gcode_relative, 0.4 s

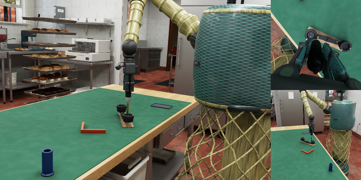R 487 -266 225, -2 -1 -100, 6 -100 1, 32. Base. Camera 775 1249 523, -21 -96 -20, -98 20 5

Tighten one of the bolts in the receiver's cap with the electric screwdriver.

G91 G1 X1.6 Y8.9 Z3.3 A-3.4 B1.0 C0.0 S22.2
